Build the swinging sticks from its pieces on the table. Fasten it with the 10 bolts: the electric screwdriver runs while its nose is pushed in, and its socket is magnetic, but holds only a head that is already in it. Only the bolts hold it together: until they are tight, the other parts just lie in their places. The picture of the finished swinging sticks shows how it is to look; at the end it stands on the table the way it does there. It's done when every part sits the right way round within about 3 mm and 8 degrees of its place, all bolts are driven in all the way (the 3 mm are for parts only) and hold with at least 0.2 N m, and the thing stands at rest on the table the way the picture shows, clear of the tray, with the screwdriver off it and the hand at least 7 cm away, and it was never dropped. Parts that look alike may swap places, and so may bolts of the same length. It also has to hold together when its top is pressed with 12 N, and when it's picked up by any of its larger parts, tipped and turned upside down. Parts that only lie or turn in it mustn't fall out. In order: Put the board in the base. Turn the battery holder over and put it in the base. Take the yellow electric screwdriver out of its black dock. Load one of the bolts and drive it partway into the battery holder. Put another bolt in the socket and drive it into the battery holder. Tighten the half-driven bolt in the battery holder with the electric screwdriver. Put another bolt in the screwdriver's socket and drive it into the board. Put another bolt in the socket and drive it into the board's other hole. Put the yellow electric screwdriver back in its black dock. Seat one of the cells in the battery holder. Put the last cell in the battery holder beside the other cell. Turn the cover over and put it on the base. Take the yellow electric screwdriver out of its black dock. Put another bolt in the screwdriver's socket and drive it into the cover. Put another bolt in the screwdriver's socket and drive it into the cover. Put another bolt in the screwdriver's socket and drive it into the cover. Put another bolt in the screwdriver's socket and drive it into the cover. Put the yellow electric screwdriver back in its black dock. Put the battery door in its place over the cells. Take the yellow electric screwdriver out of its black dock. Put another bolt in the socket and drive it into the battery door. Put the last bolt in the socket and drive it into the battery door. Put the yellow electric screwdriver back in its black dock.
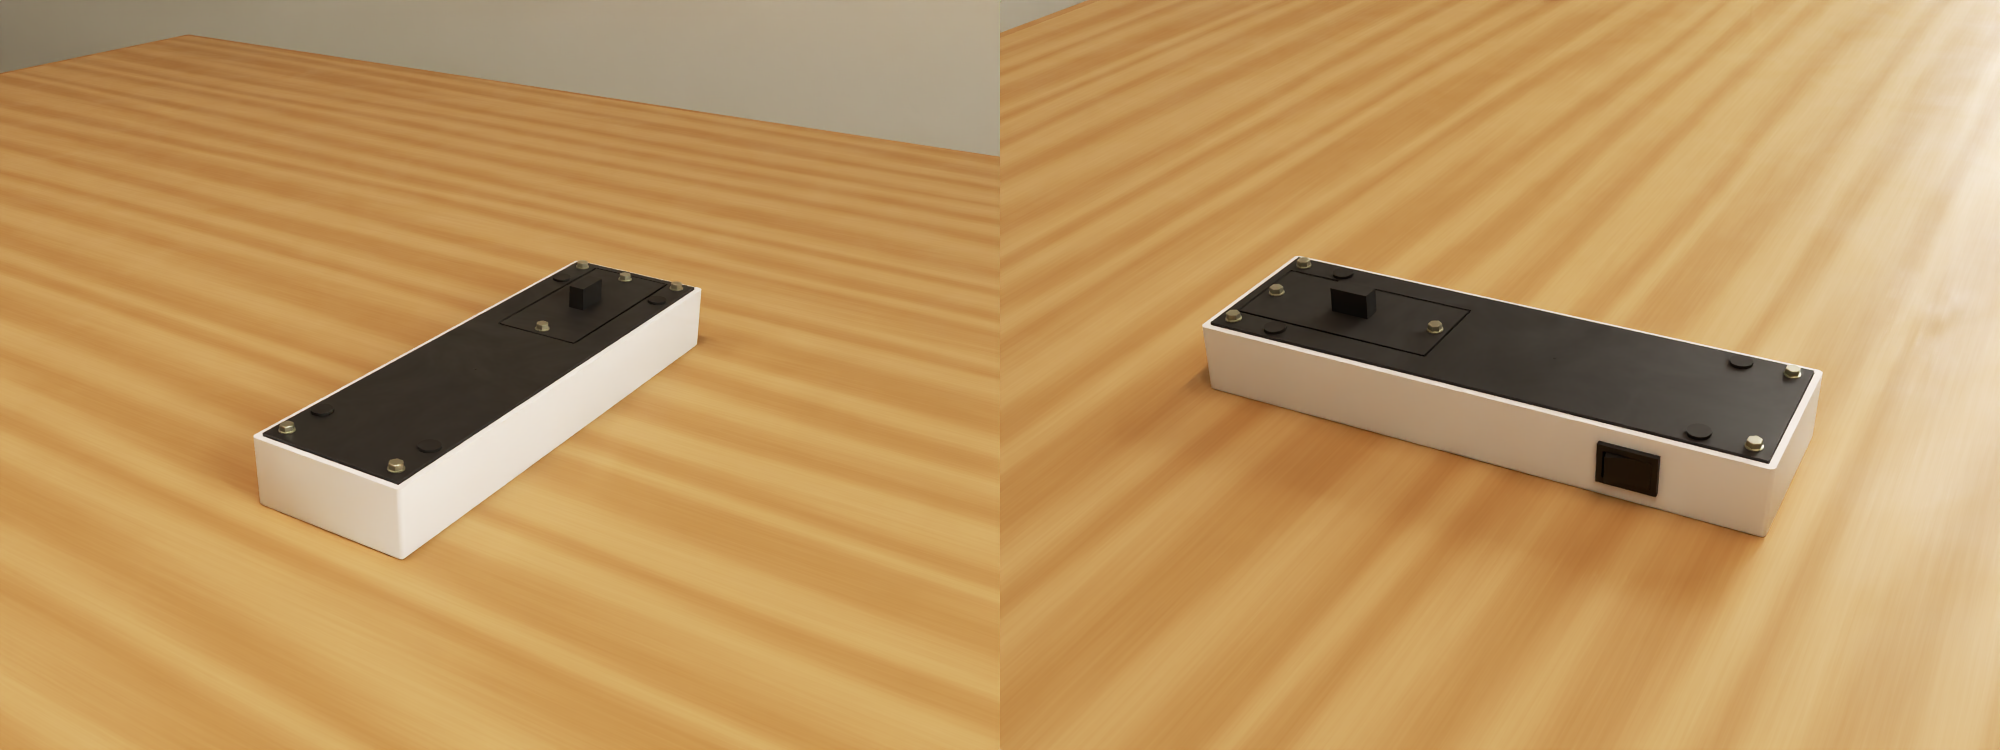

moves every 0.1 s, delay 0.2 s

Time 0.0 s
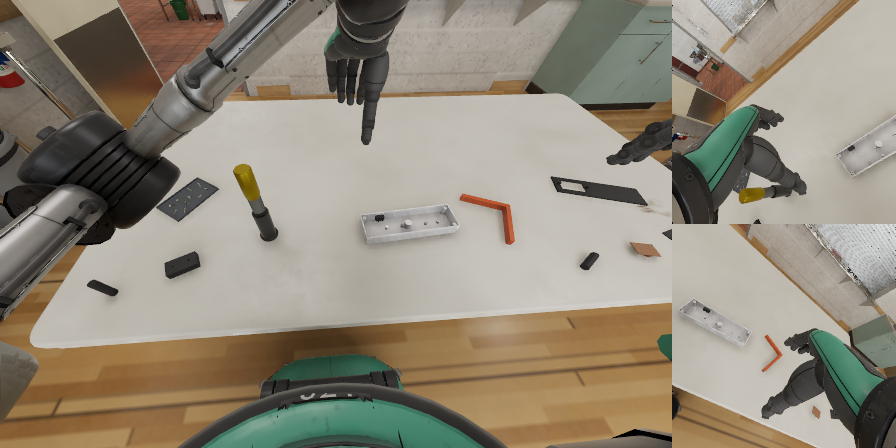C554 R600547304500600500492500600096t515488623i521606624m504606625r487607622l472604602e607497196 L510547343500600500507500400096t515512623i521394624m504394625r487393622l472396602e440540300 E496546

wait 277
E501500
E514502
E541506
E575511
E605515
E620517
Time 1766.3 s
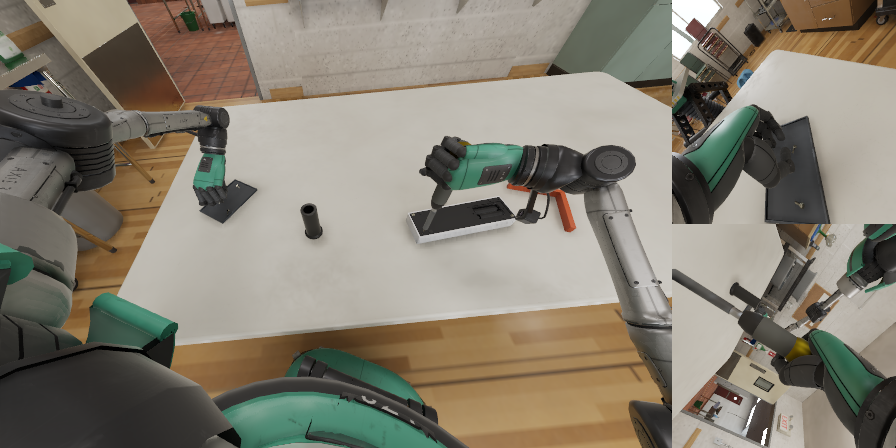C555 R538568337449514585415503448000t536565602i520536571m506535569r491532563l478532559e592586233 L407618359499600496523504597004t518467606i518439607m506457574r490459566l478461560e412537310 E520546

hold
hold
hold
hold
Rt499504498m499510488
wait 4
Rm500510488
hold
hold
Rr500512491
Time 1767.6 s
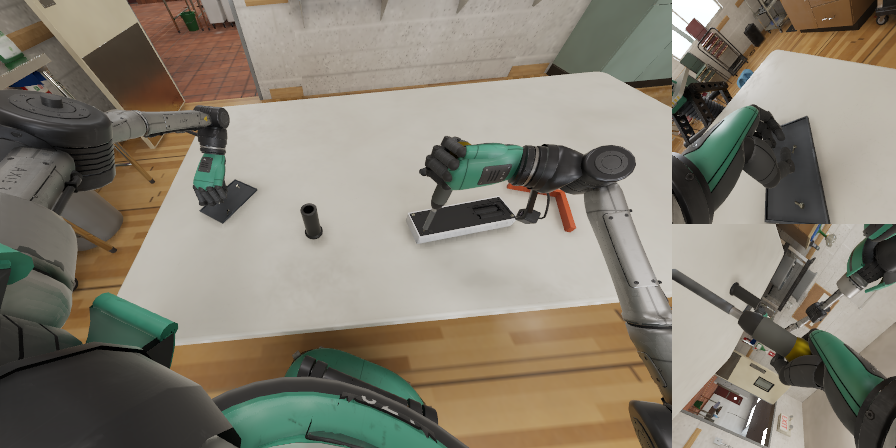C555 R538568337449514585415503448000t537565602i520536571m505535569r491532563l478532559e592586233 L407618359499600496523504597004t518467606i518439607m506457574r490459566l478461560e412537310 E520546

hold
hold
Rr499512491
Rt498505497
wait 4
Rt497504498
Rm501510488r498512491
hold
hold
hold
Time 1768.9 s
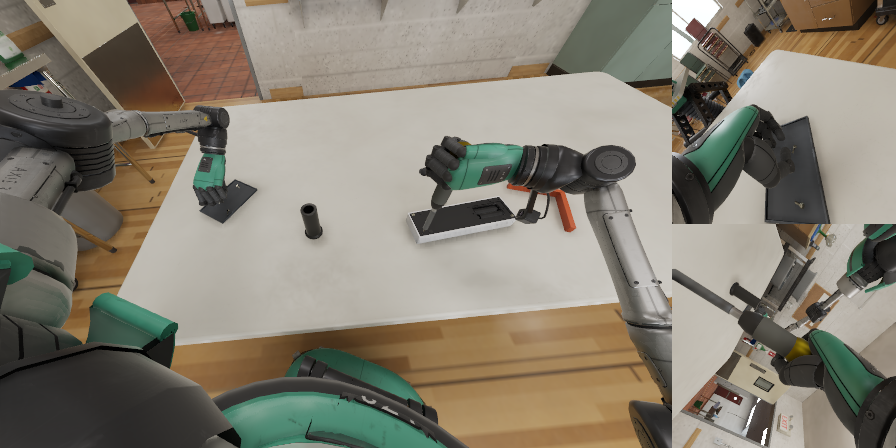C555 R538568337449514585415503448000t536565602i520536571m506535569r491532563l478532559e592586233 L407618359499600496523504597004t518467606i518439607m506457574r490459566l478461560e412537310 E520546

Rm500510488
R499501500
R499502500
R499503500
R500503499
R500503499
R500502499
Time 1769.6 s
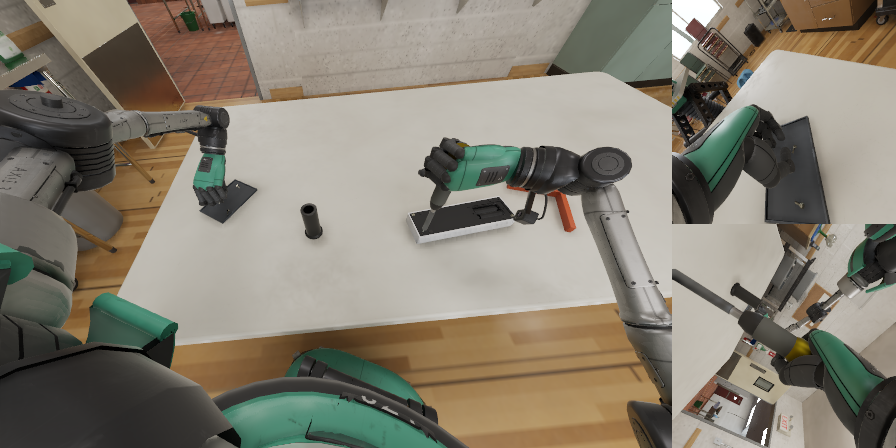C555 R537569338449514585415503448000t536565602i520536571m506535569r491532563l478532559e591586233 L407618359499600496523504597004t518467606i518439607m506457574r490459566l478461560e412537310 E520546

R500501500r499512491
R500501500
Rm499510488
R499500499
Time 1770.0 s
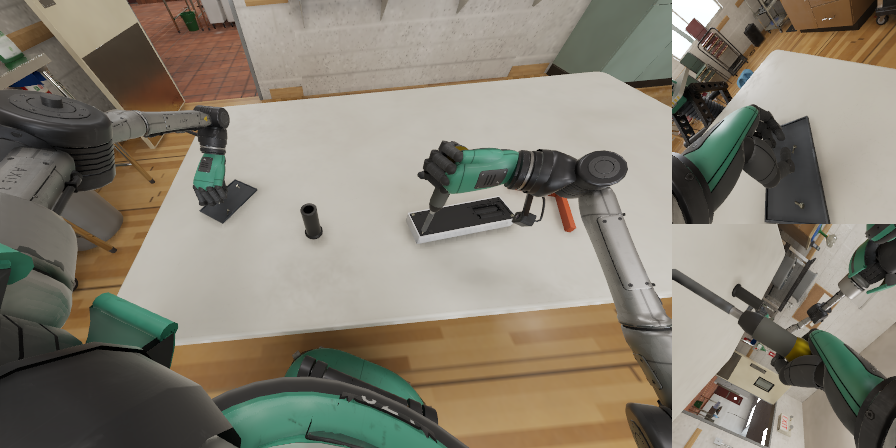C555 R537570337449514585415503448000t536565602i520536571m506535569r491532563l478532559e591587233 L407618359499600496523504597004t518467606i518439607m506457574r490459566l478461560e412537310 E520546

R499500499
R500500499
R501500499
R501501500m500510488
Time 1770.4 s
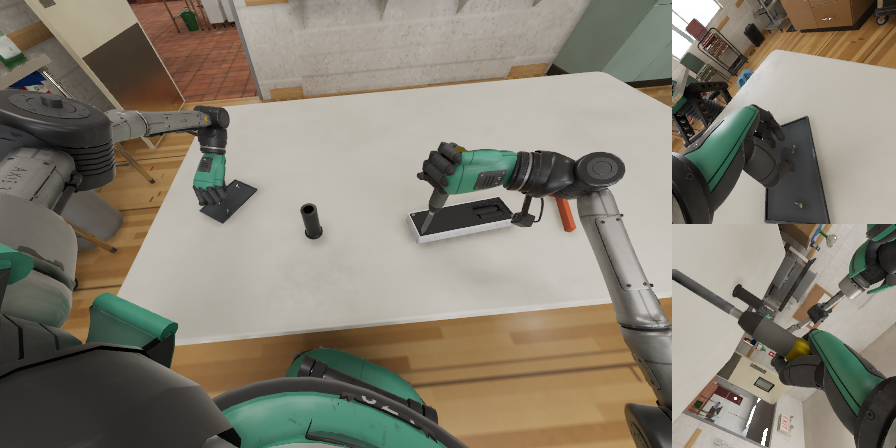C555 R537571337449514585415503448000t536565602i520536571m505535569r491532563l478532559e591587233 L407618359499600496523504597004t518467606i518439607m506457574r490459566l478461560e412537310 E520546

hold
R500500500
R499500499t498504497
R499501499
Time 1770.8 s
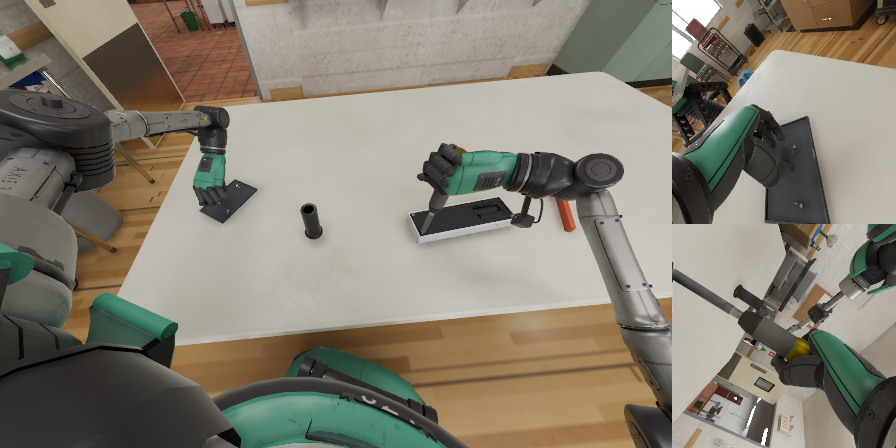C555 R537572338449514585415503448000t536565602i520536571m505535569r491532563l478532559e591587232 L407618359499600496523504597004t518467606i518439607m506457574r490459566l478461560e412537310 E520546

hold
R500501500
hold
R500501500
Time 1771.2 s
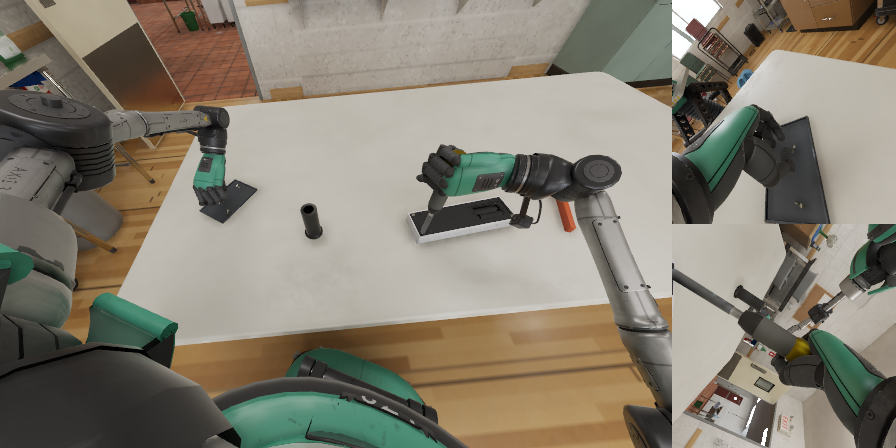C555 R537572337449514585415503448000t536565601i520536571m505535569r491532563l478532559e591587232 L407618359499600496523504597004t518467606i518439607m506457574r490459566l478461560e412537310 E520546

R500499500
hold
R500499499m501510488
Rt498504498
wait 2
Rm500510488
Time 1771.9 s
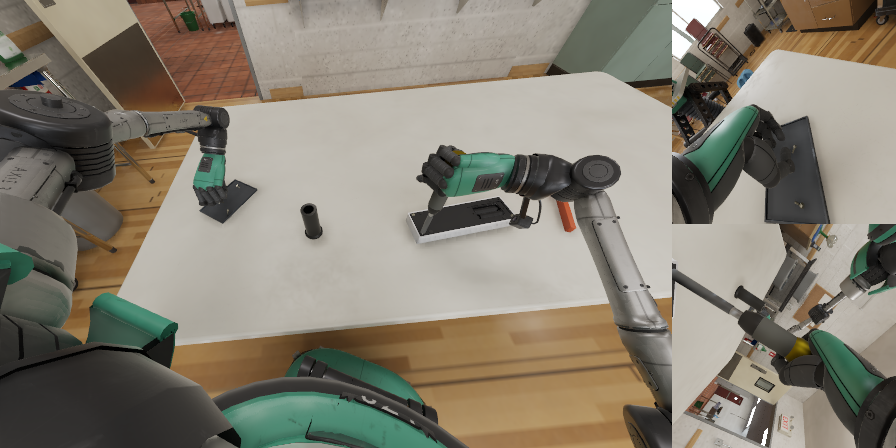C555 R537572337449514585415503448000t536565601i520536571m506535569r491532563l478532559e591587232 L407618359499600496523504597004t518467606i518439607m506457574r490459566l478461560e412536310 E520546

hold
R500500500
R500501500
R499502500l499507488
R499503501
hold
R500503501
Rl500507489
hold
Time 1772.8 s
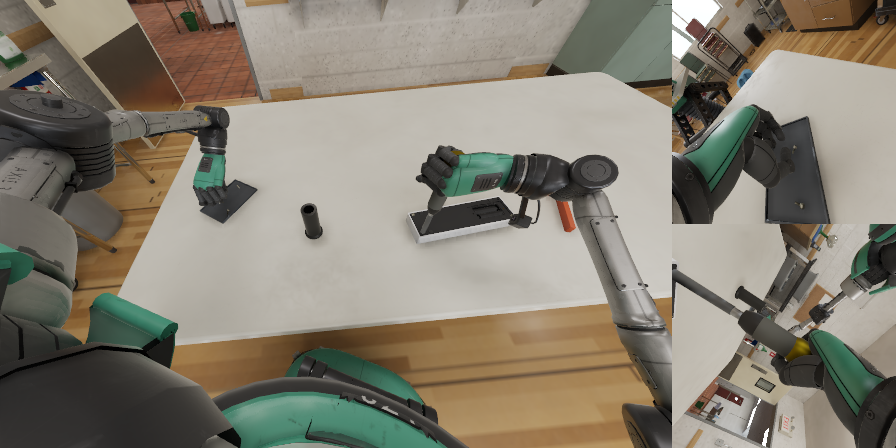C555 R537573338449515585415503448000t536565601i520536571m506535569r491532563l477532559e591587233 L407618359499600497523504597004t518467606i518439607m506457574r490459566l478461560e412537310 E520546

R499503500
Rm499510488
hold
Rl501507488
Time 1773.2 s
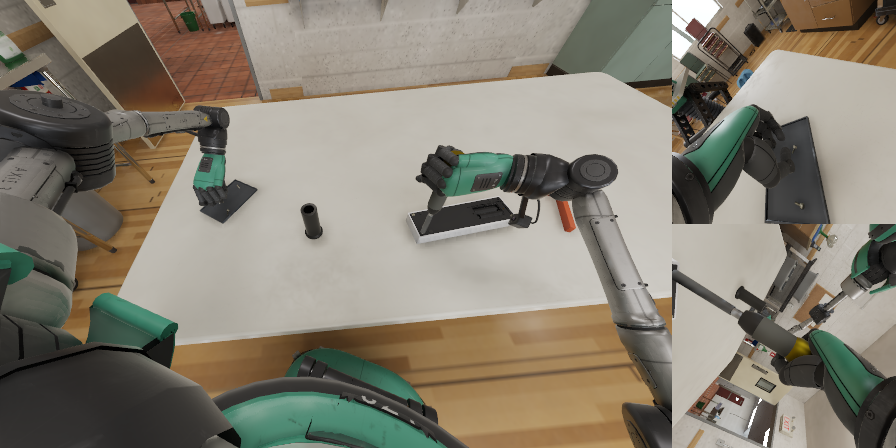C555 R537573338449515585415503448000t536565601i520536571m506535569r491532563l477532559e591587233 L407618359499600497523504597004t518467606i518439607m506457574r490459566l478461560e412537310 E520546

hold
R500503500
Rm500510488
hold
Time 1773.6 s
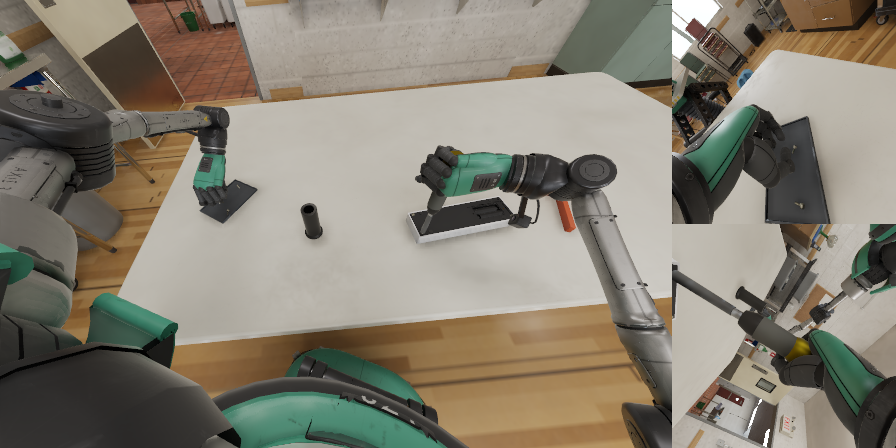C555 R537573338449515585415503448000t536565601i520536571m505535569r491532563l478532559e591587233 L407618359499600497523504597004t518467606i518439607m506457574r490459566l478461560e412537310 E520546

R500503500
Rr500512491
R499503500
hold
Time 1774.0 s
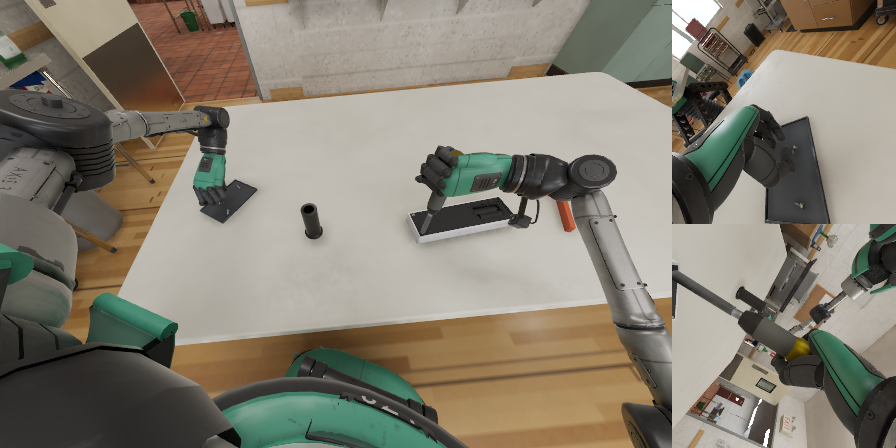C555 R537573338449515585415503448000t536565601i520536571m505535569r491532563l478532559e591587233 L407618359499600497523504597004t518467606i518439607m506457574r490459566l478461560e412537310 E520546

R500503500r499512491
hold
R500503500m501510488
hold
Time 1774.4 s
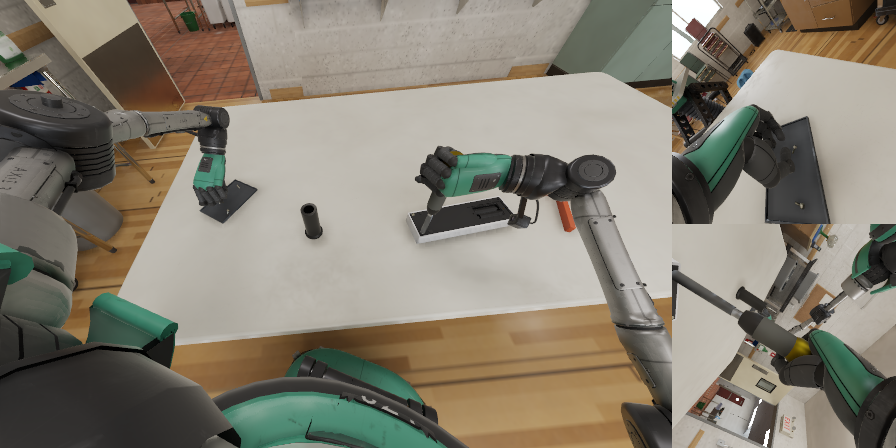C555 R537573338449515585415503448000t536565601i520536571m505535569r491532563l478532559e590587233 L407618359499600497523504597004t518467606i518439607m506457574r490459566l478461560e412537310 E520546

hold
Re472516501
R500503500
Rl500507489
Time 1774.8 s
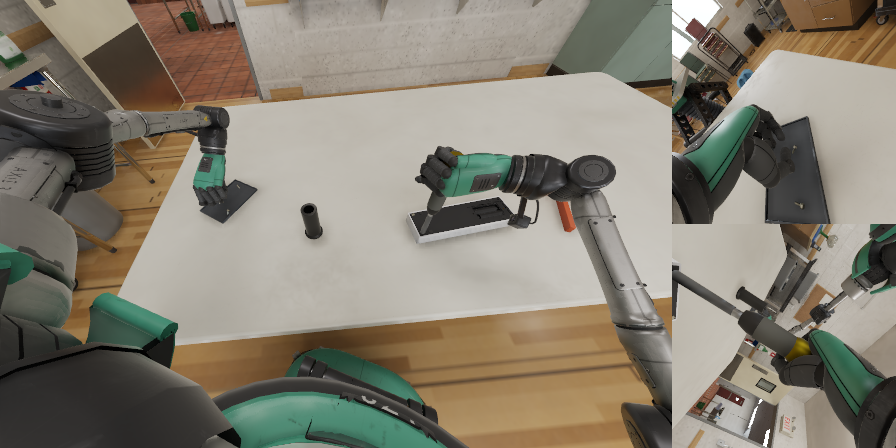C555 R537574338449515585415503448000t536565601i520536571m506535569r491532563l478532559e590587233 L407618359499600497523504597004t518467606i518439607m506457574r490459566l478461560e412537310 E520546

R500503501t499505498m500510488r498512491
R500503501
R499503500
R499503499
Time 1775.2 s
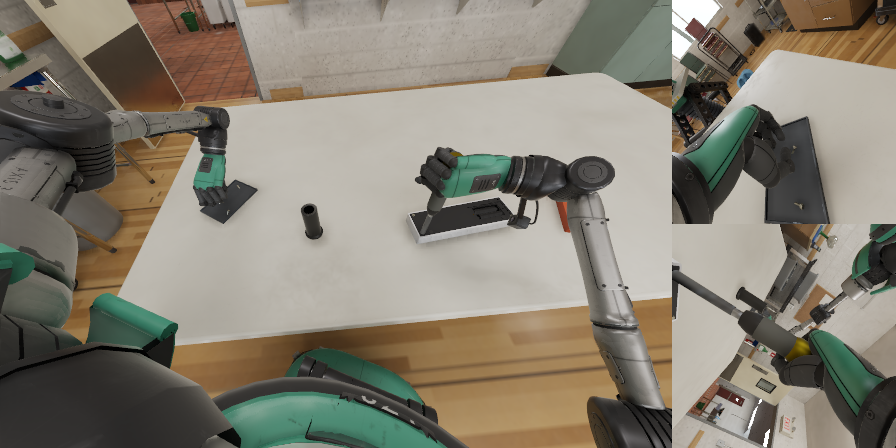C555 R537574338449515585415503448000t536565602i520536571m506535569r491532563l478532559e584591234 L407618359499600497523504597004t518467606i518439607m506457574r490459566l478461560e412537310 E520546

R500503499t498505497
hold
R501503501
R500503501
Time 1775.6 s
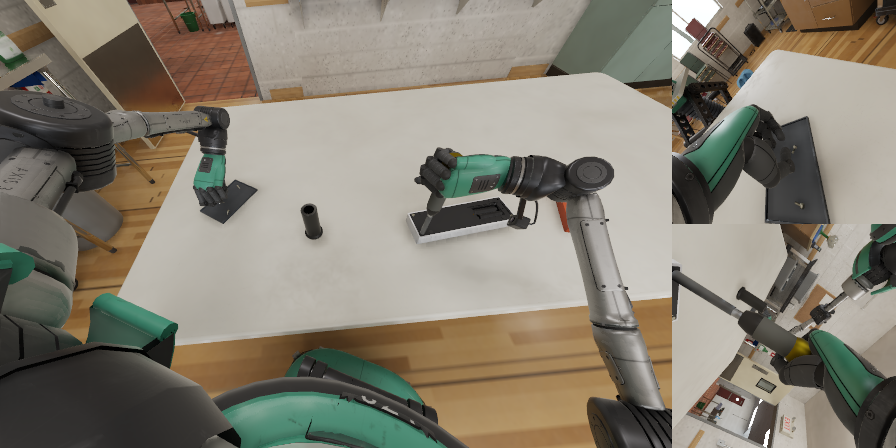C555 R537574338449515585415503448000t537565602i520536571m506535569r491532563l478532559e584591234 L407618359499600497523504597004t518467606i518439607m506457574r490459566l478461560e412537310 E520546

R499503501m499510488
R499503500
R499503499r499512491
hold
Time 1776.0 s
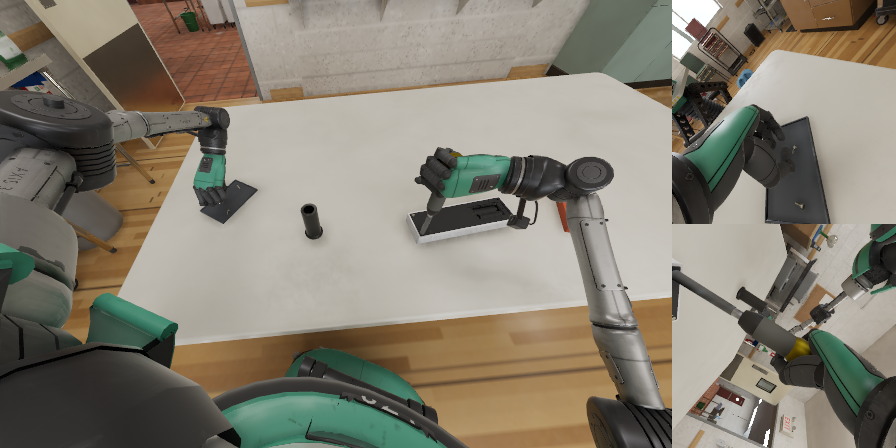C555 R537574338449515585415503448000t537565602i520536571m505535569r491532563l478532559e584591234 L407618359499600497523504597004t518467606i518439607m506457574r490459566l478461560e412537310 E520546

R500503500
hold
Rt497505496m500510488
hold
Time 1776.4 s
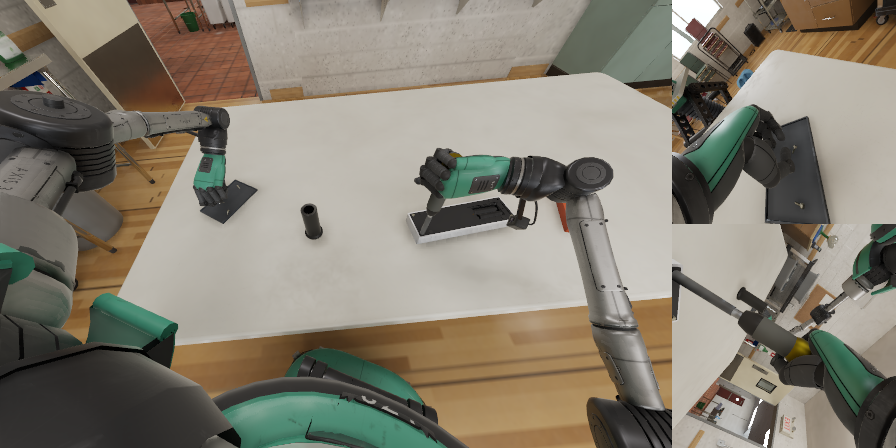C555 R537574338449515585415503448000t537565602i520536571m505535569r491532563l478532559e584591234 L407618359499600497523504597004t518467606i518439607m506457574r490459566l478461560e412537310 E520546

hold
hold
R500503500t498504498e489507500
R500504501
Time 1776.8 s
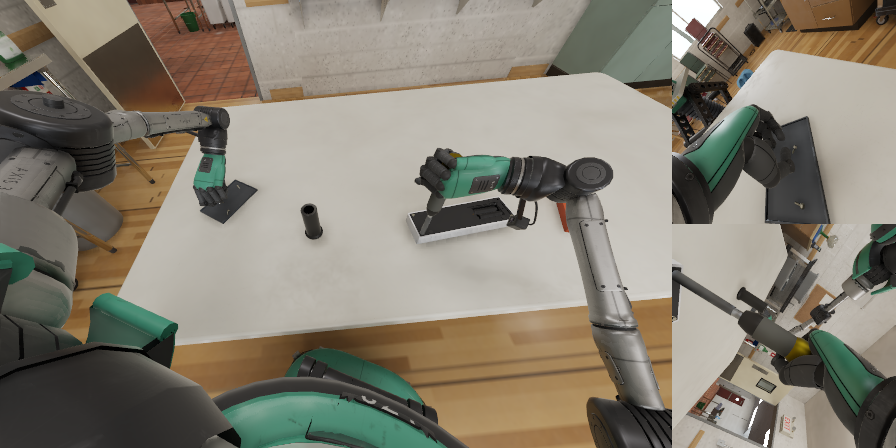C555 R537574338449515585415503448000t536566601i520536571m505535569r491532563l478532559e584591234 L407618359499600497523504597004t518467606i518439607m506457574r490459566l478461560e412537310 E520546

R499506502m501510488
R499508504
R499510505
R499511505
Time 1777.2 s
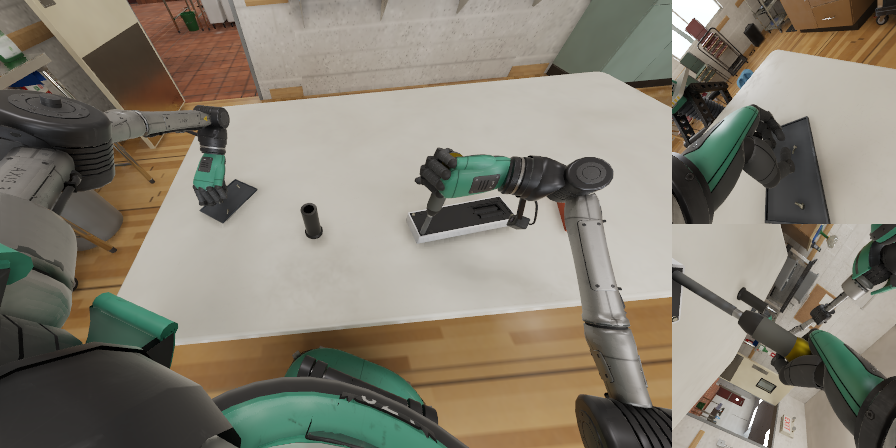C555 R537574338449515585415503448000t536566601i520536571m505535569r491532563l478532559e581592234 L407618359499600497523504597004t518467606i518439607m506457574r490459566l478461560e412536310 E520546

R500512505m500510488
R500512505t498504498
R500513505
hold
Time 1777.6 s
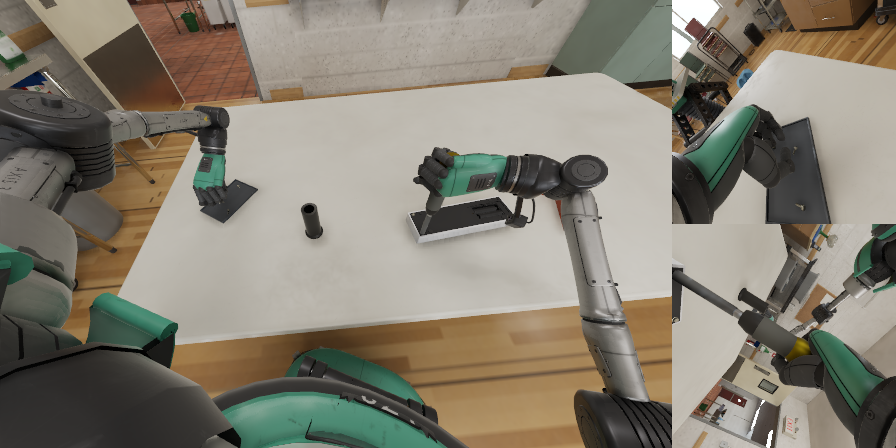C555 R537575340449518584415503448000t536566601i520536570m506535569r491532563l478532559e582591236 L407618359499600497523503597004t518467606i518439607m506457574r490459566l478461560e412537311 E520546

hold
hold
Rt498503498
hold
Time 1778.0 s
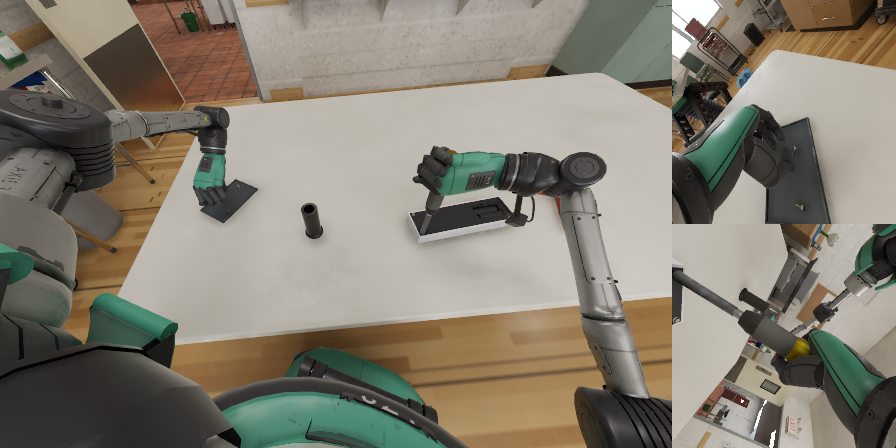C555 R537575341449519584415502448000t536566602i520536570m506535569r491532563l478532559e582591237 L407618359499600497523503597004t518467606i518439607m506457574r490459566l478461560e412537311 E520546

Rr500512491
hold
Re488508494
hold
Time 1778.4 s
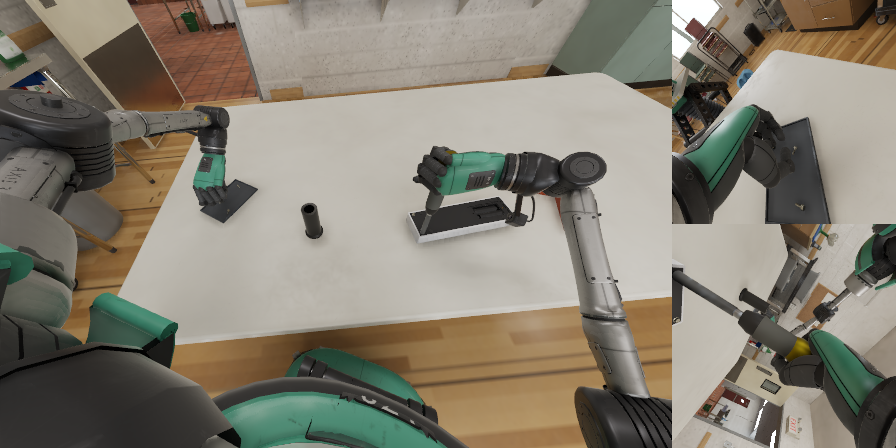C555 R537575341450519584414502448000t536565601i520536570m506535569r491532563l478532559e582591237 L407618359499600497523503597004t518467606i518439607m506457574r490459566l478461560e412537311 E520546

Rl500507488
R500513502
Rt498504499r499511491
hold
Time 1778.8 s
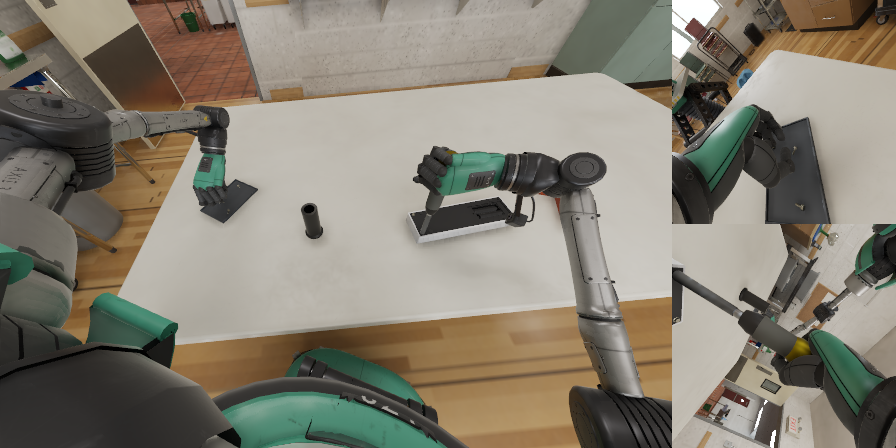C555 R537576341450519584414502448000t536565601i520536570m506535569r491532563l478532559e581591237 L407618359499600497523503597004t518467606i518439607m506457574r490459566l478461560e412537311 E520546

hold
Rm499510488
hold
hold
Rt497505497m500510488
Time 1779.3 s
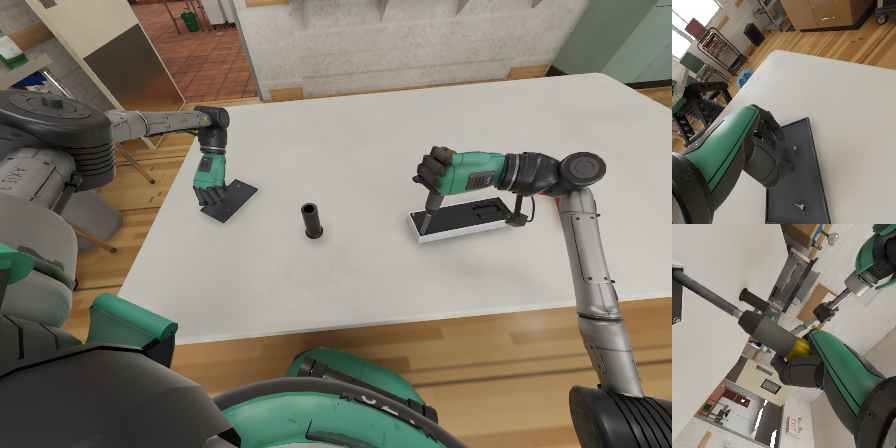C555 R537576341450519584414502448000t536565603i520536570m505535569r491532563l478532559e581591237 L407618359499600497523503597004t518467606i518439607m506457574r490459566l478461560e412537311 E520546

hold
Rr498512491
hold
hold
Rt498505497
hold
hold
Rt498505496m501510488r499512491
hold
hold
Rl501507488
hold
Rr500512491
Rt498504498
hold
Rm500510488
hold
hold
Rl500507488
hold
Rr499511491
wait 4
Ri503507485
hold
Rt499504498
Rt498502500r498512491
Rt498501500
Rt498500500
Ri502508485
hold
hold
Rr499512491
Rm499510488
Ri501508485
hold
Rt498502499
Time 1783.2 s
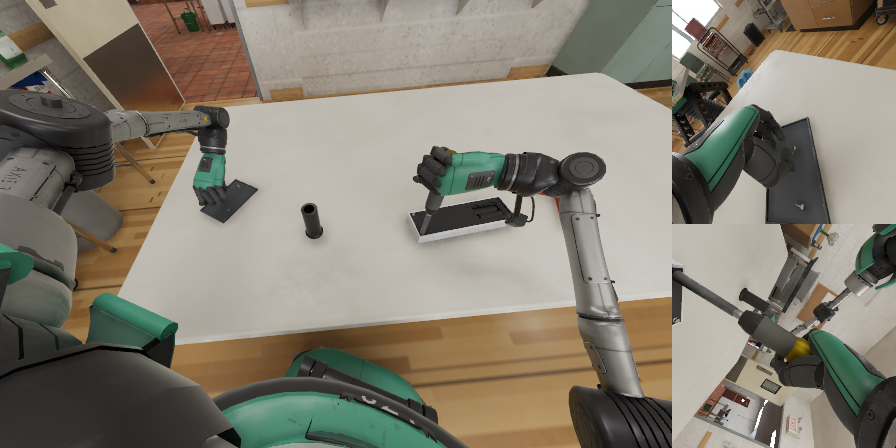C555 R537576341450519584414502448000t536563603i520536570m505535569r491532563l478532559e581591237 L407618359499600497523503597004t518467606i518439607m506457574r490459566l478461560e412537311 E520546

hold
Rt498503499m500510487
Rr500512491
Rt497503498
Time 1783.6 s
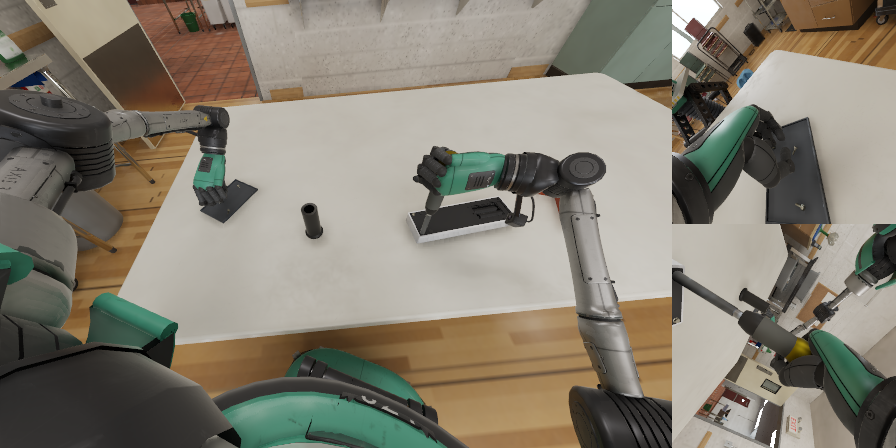C555 R537576341450519584414502448000t536564603i520536570m505535569r491532563l478532559e581591237 L407618359499600497523503597004t518467606i518439607m506457574r490459566l478461560e412537311 E520546

Rm501510488l500507487
Rt497504498
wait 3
Rt497504498r499512491
Ri502508485
Rt497505497
hold
Rm500510488
hold
hold
Rt497505497
Rr498512491
Rt497506496l501507488
hold
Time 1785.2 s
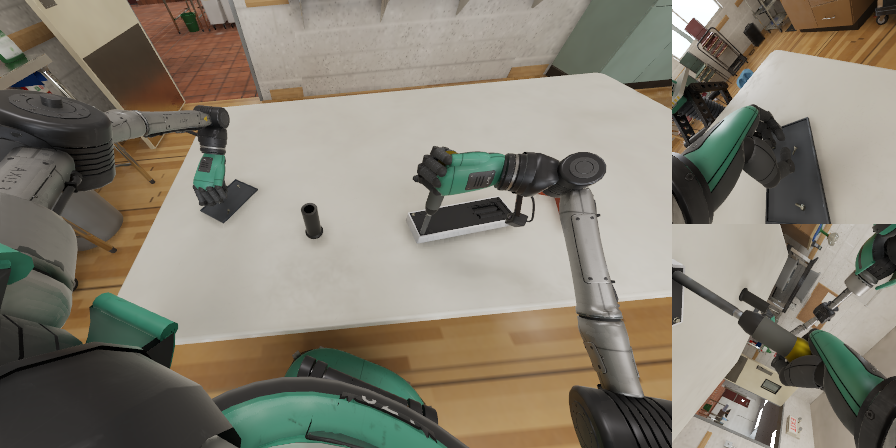C555 R537576341450519584414502448000t535564602i520536570m506535569r491532563l478532559e581591237 L407618359499600497523503597004t518467606i518439607m506457574r490459566l478461560e412537311 E520546

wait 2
Rr499512491
hold
R501512502l500507488 L501502502500497500500
R501511501 L501503503500494500500
R501509500t498505498 L502504503499489500500
R501508499t499502499 L502505504499486500500
R501506499t500501500 L502506504500484500500
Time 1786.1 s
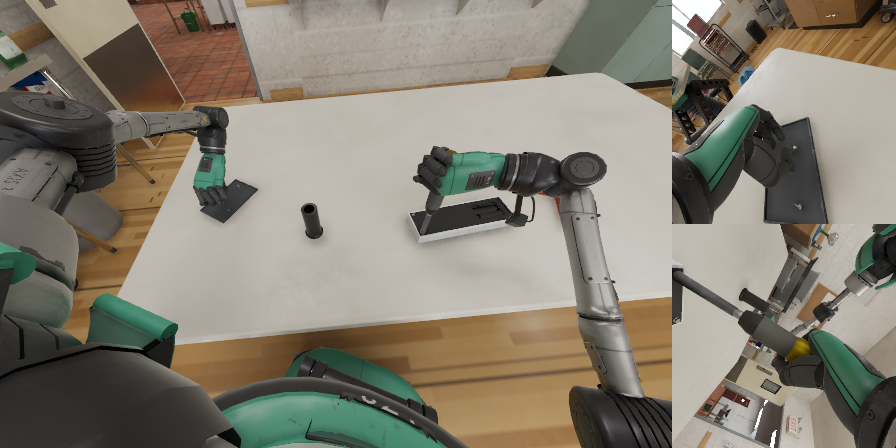C555 R537576340450519584414502448000t534565602i520536570m506535569r491532563l478532559e581591237 L407618359499600497520503598004t518467606i518439607m506457574r490459566l478461560e412537311 E520546

R501504498 L501507503500484500500
R501503498 L501507502500486500500
R501501498t498502499 L501507502500489500500
R501500498t498503498i502508486 L500506501t500497499i500502499m500500499l501500499
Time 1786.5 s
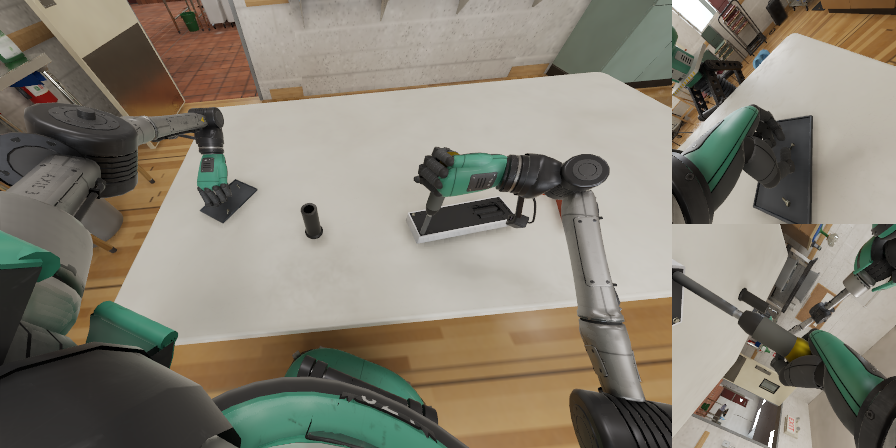C555 R537575339449518584414503448000t536564603i520536570m506535569r491532563l478532559e580592236 L408620360500600496499504600004t518467606i518439607m506457574r490459566l478461560e417542312 E520546

R501500497t497503498r499512491 L500505500500498500500t500494497i501505498m500500497r500500497l501500497
R500499497 L500503500t501491495i502508496
R498499497502500499500t498502499 Lt501493497i501507497m500500497r500500497l501500497
R494501497502500496500 Li500504499m500500497r500500497l501499497
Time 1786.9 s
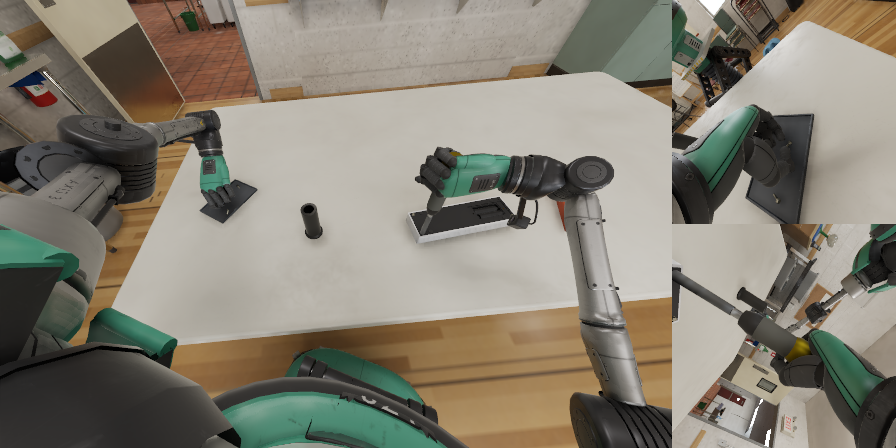C555 R537574338449516585415503448000t536564602i520536570m506535569r491532563l478532559e580592235 L408622360501600496489504599000t518464605i518441607m506457573r490459565l479461559e420546312 E520546

R489502496502500492500t499502499 Lt499506504i498495504m500500502r500500502l500500502
R486503496502500490500 Lr500501503l500500503
R485504497502500490500 Li499495502l500500503
R486504497502500490500 Lm500500502r500500502l500500502
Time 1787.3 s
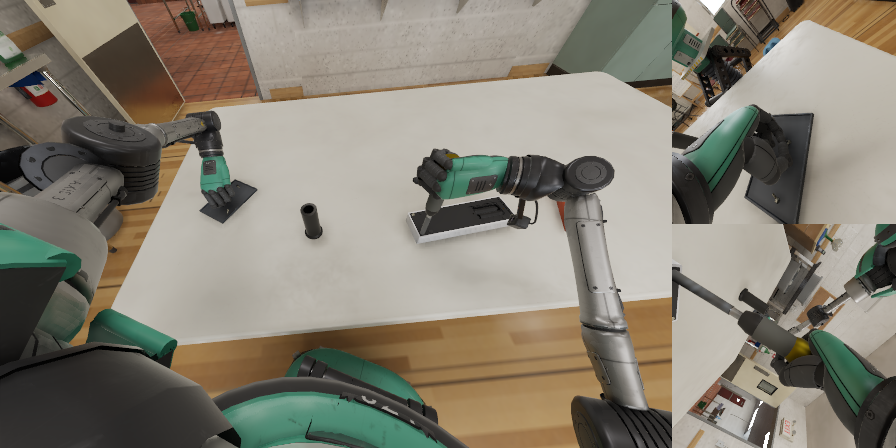C555 R535574337450516585415509448000t536564602i520536570m506535569r491532563l478532559e581592234 L408623360500600496489504599000t518460604i519446606m506457570r490460562l479461556e420546312 E520546

R485505497502500490500
R486505496502500489500
R486506496502500489500
R487506497501500490500
